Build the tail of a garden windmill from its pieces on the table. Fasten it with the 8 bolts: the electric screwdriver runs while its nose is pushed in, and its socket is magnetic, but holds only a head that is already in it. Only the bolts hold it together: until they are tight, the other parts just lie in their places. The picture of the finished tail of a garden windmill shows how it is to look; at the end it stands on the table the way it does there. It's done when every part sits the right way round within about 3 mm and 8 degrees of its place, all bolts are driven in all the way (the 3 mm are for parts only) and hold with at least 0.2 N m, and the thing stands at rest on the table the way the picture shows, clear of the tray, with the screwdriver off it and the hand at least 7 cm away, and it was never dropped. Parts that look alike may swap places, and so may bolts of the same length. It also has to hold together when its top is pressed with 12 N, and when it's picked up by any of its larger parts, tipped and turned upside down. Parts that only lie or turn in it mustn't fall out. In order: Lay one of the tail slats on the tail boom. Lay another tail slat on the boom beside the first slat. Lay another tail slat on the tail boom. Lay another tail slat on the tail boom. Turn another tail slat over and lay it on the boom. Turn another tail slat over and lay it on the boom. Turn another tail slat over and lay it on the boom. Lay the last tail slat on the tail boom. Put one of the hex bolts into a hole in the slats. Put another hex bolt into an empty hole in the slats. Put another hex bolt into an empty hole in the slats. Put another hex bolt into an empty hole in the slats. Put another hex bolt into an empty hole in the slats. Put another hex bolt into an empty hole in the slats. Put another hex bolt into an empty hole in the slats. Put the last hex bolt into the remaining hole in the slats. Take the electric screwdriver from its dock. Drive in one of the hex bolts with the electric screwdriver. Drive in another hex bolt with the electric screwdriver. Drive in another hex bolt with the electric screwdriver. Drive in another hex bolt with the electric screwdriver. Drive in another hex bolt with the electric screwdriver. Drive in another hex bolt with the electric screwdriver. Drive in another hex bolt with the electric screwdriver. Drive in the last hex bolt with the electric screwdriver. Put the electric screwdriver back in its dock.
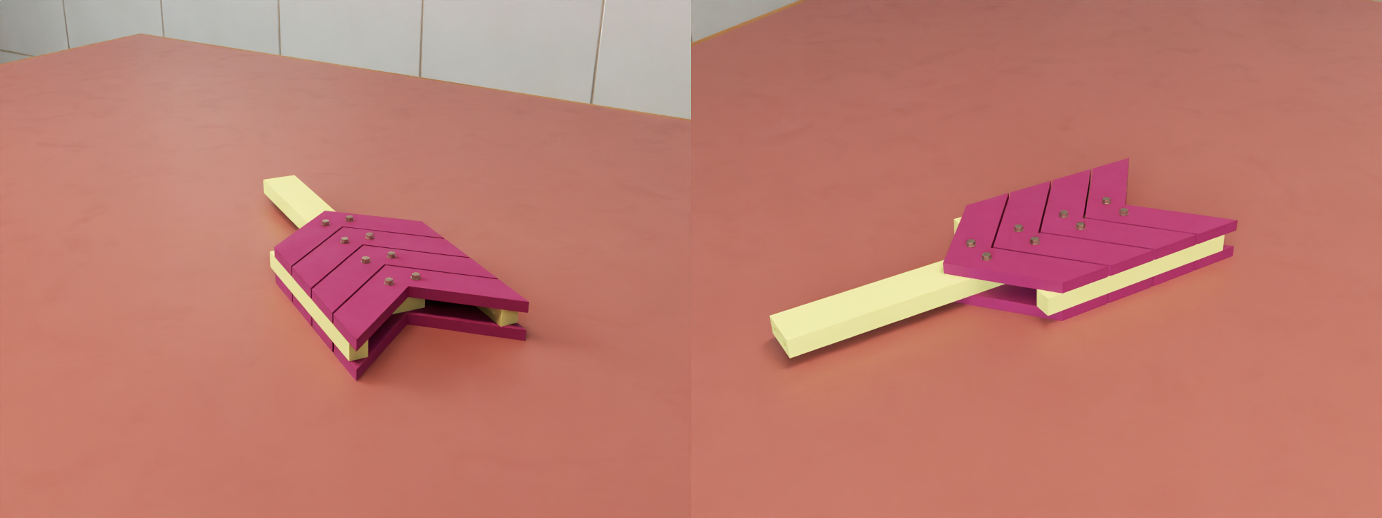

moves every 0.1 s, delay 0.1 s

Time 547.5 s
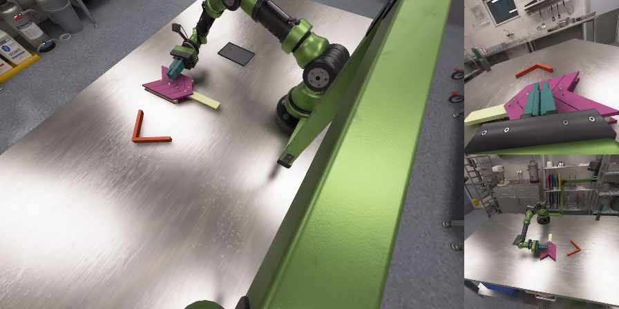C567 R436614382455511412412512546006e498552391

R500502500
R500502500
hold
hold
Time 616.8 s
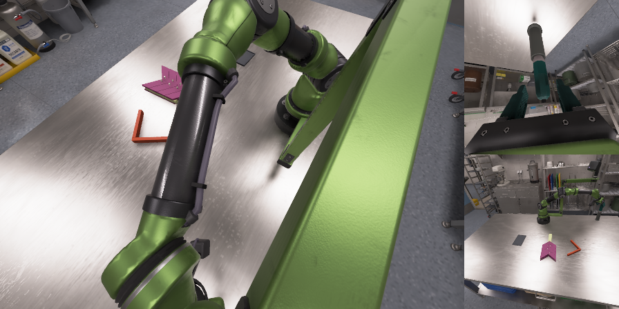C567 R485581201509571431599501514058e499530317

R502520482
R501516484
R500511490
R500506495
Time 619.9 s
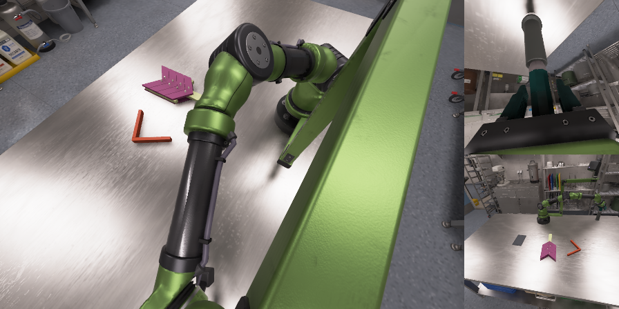C567 R486592190510571430599500514058e499540305

R501500500500500500460
R501500500500500500460
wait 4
R500500500
hold
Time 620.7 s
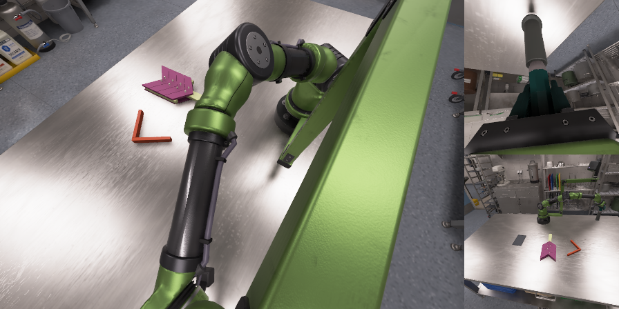C567 R486592190510571430599500514037e499540305

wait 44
R500498500
R500496500
R500487500
R500476500
R500467500
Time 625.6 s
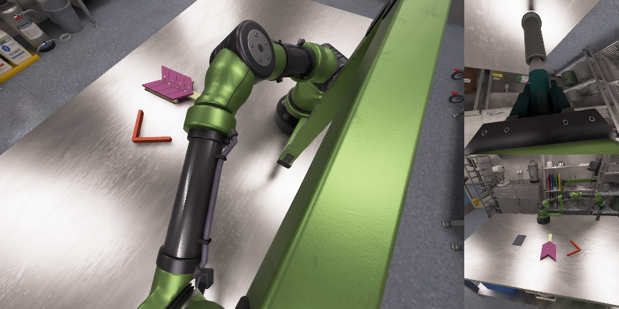C567 R486589190510571430599500514037e499539305

R500462500e504493501
R500461500
R499464501
R499469503
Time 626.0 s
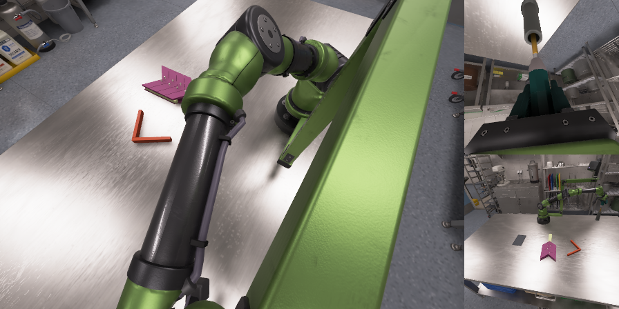C567 R486574190510571430599500514037e501536305

R497476507
R492485514500502500500
R485490521500505500500
R477495529500510500500
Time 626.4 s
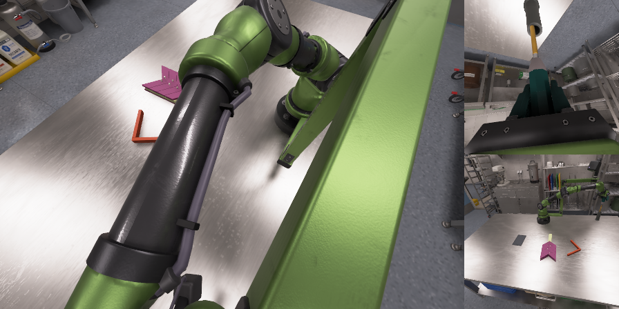C567 R484565195508571430599500512037e503531307

R471496535500515500500
R466496541500519500500
R463496543501522500500
R462498545501524500500
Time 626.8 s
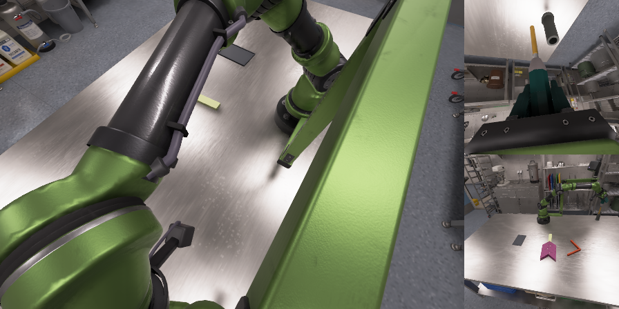C567 R471563210492570429599500489037e503522321

R463498546500524500500
R465498548500524500500
R467498549501524500500
R468499550501524500500
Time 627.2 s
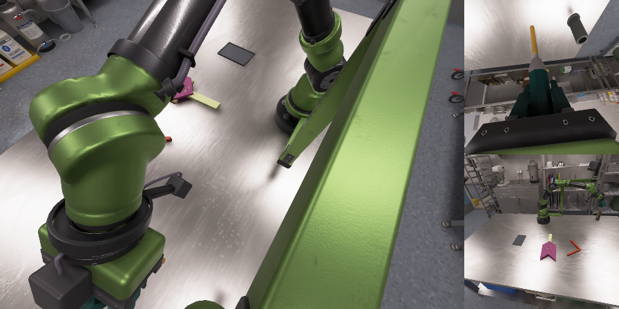C567 R456563230468570437589500455037e511512332

R469500551500524499500
R471500552500524500500
R472500553500524500500
R474500554500524500500
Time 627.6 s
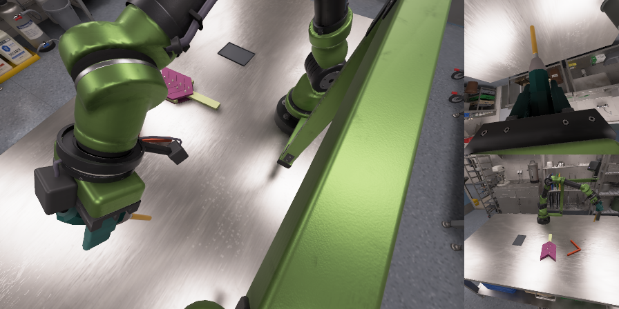C567 R443563252448570452568500426037e521505336

R475501555501524500500
R478502553501523500500
R481502552500522500500
R483502553500522500500
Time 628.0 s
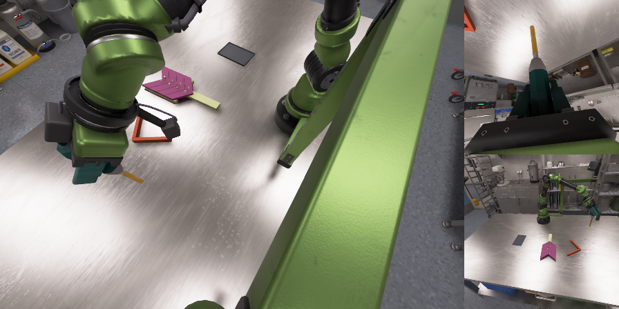C567 R432564275435571473539500408037e528502337

R483503555500523499500
R484503556500524499500
R487503557501524500500
R489504557501524500500
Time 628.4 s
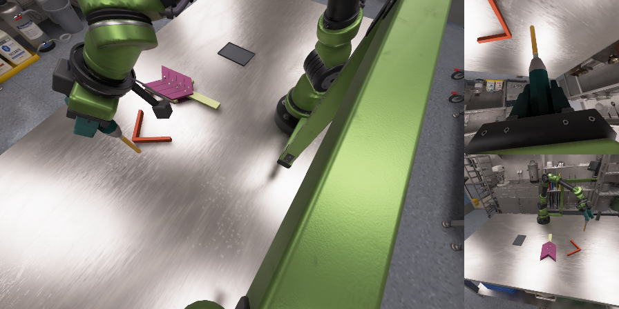C567 R425565299430571496505500400037e530501337

R489504558500524500500
R491504558500524500500
R493503558500524500500
R495503557500524500500
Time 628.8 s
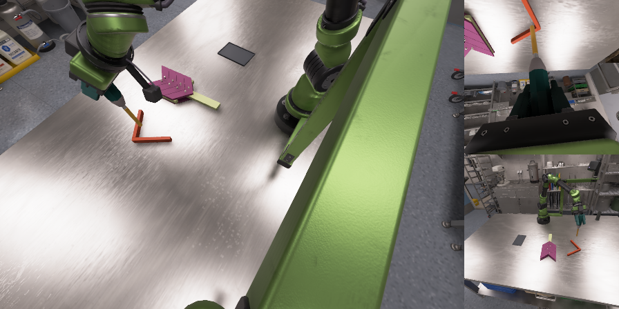C567 R421567323432571521470500405037e529502337

R497503557500524500500e488504505
R499504557500524500500
R500505557500524500500
R501506556501524499500
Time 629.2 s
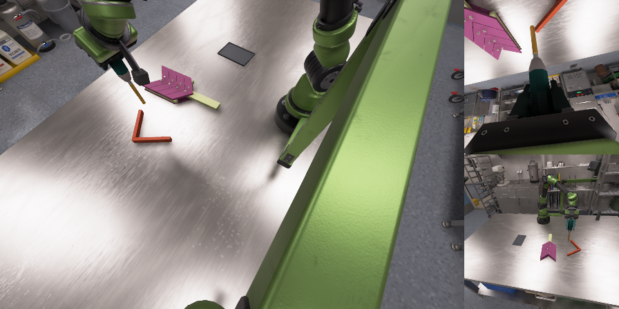C567 R420569348444571543438499421037e525503339

R502506554501524500500
R504506553500524500500
R506506553500524500500
R507508550500523500500
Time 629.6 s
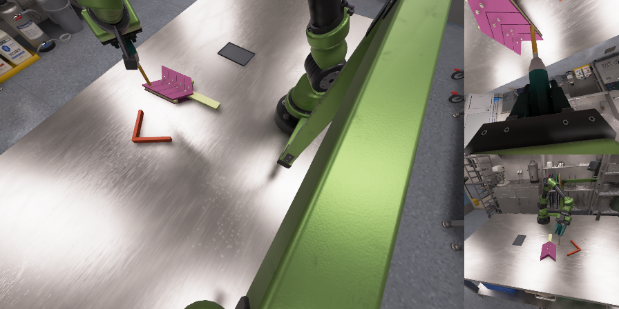C567 R421571371463571560415500448037e517507340

R508511545500521500500
R507513535500516500500
R505515523500510500500
R502515511500505500500
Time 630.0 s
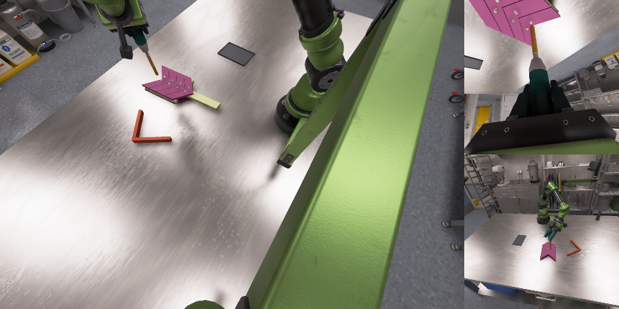C567 R424577389481571568404500473037e509512343

R501514504
R501511500
R500506499500500500500
R500502499
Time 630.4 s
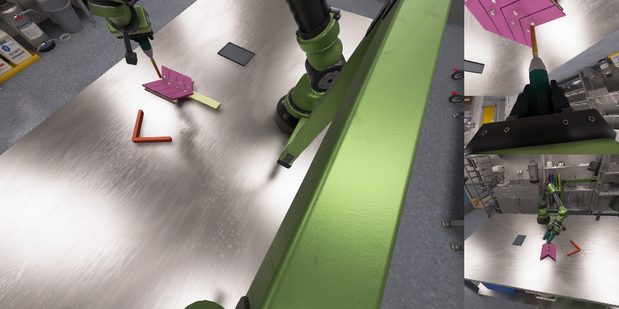C567 R424582391483571569403500476037e506514344

hold
hold
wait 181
R499501500
R499503499
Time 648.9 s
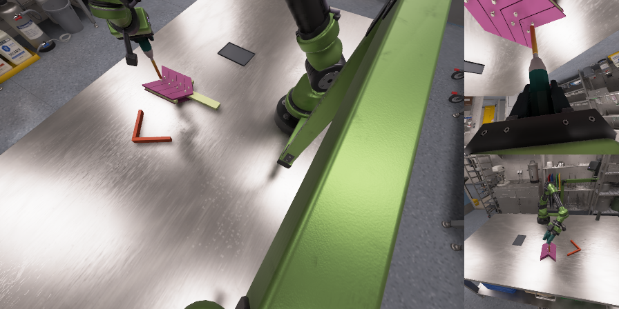C567 R424583390483571569403500476037e506515344

R499504499
R500504499
R500504499
R500504500
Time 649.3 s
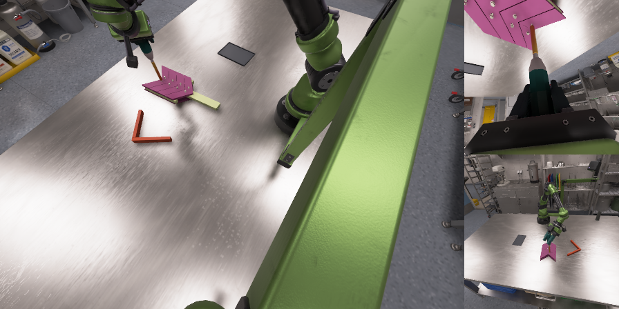C567 R424584390483571569403500476037e505515343

R500504500
R500505500
hold
R500505500
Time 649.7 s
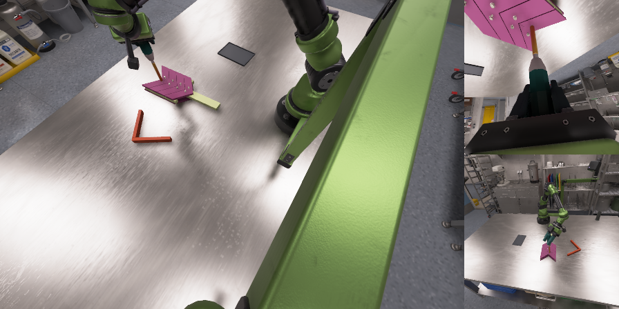C567 R424585390483571569403500476037e505516343

hold
hold
R500505499
hold
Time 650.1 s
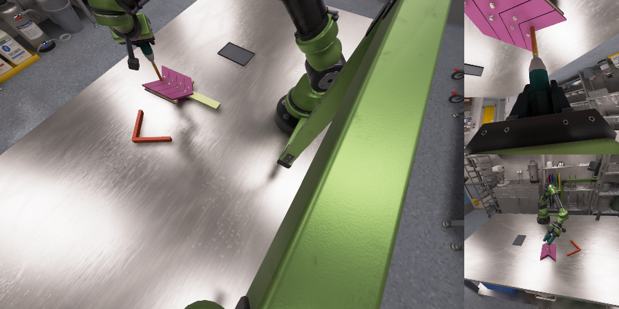C567 R424586390483571569403500476037e505516343

hold
R500505500
hold
hold
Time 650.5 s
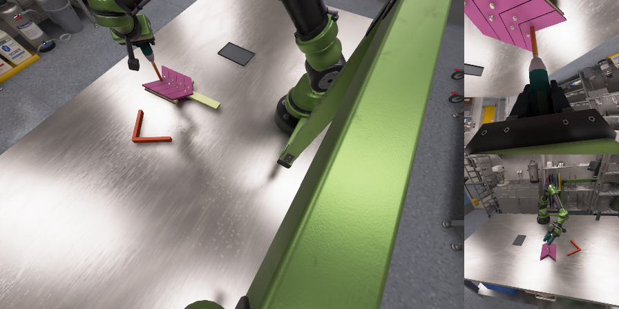C567 R424586390483571569403500476037e505516343

hold
R501505500
hold
R500505500
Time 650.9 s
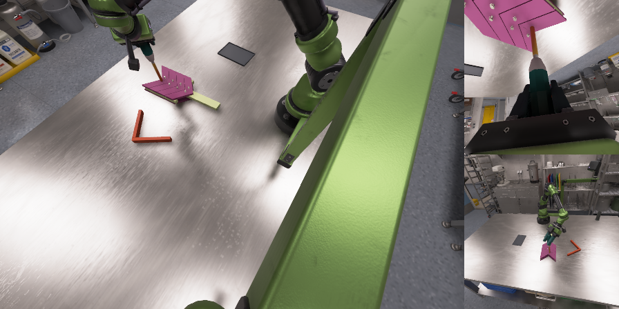C567 R424586390483571569403500476037e505516343

hold
hold
hold
hold
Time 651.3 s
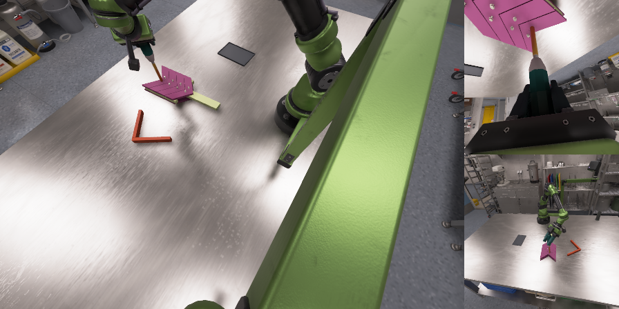C567 R424586390483571569403500476037e505516343

hold
hold
R500505500
hold
